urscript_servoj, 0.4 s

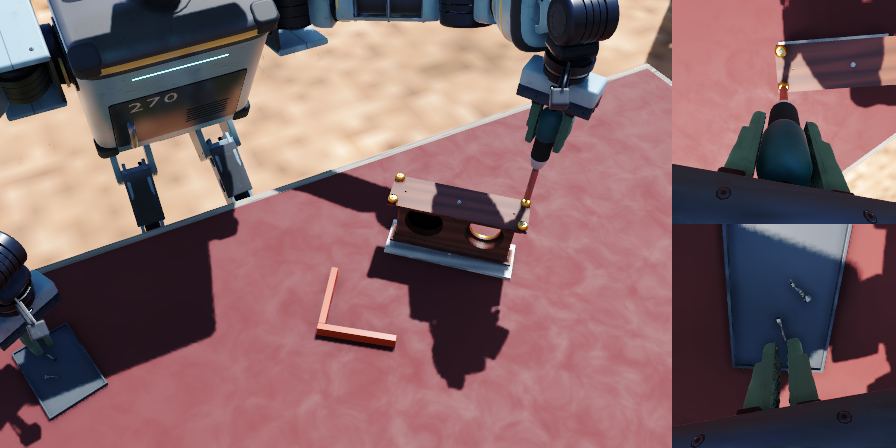R joints 95 71 -68 118 -99 90 15, 439 -360 794, -1 0 -100, 51 -86 -1, 9. L joints 136 49 -77 61 87 -113 -48, 593 452 1036, 1 -1 -100, -86 -50 -1, 34. Torso joints 327. Base. Camera 1166 -195 1727, -60 30 -74, 44 90 0
servoj([1.6587, 1.2361, -1.1945, 2.0558, -1.7343, 1.5753, 0.2593]) # right
rq_move(234) # right
servoj([2.3658, 0.8547, -1.3452, 1.0599, 1.5207, -1.9758, -0.8296]) # left
rq_move(176) # left
set_torso([0.327])
set_base([0.000, 0.000, 0.0000])

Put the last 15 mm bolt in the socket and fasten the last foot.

servoj([1.6698, 1.2370, -1.1875, 2.0592, -1.7268, 1.5862, 0.2610]) # right
rq_move(232) # right
servoj([2.4466, 0.8467, -1.4855, 1.0326, 1.6042, -1.9318, -0.8400]) # left
rq_move(255) # left
set_torso([0.324])
set_base([0.000, 0.000, -0.0002])
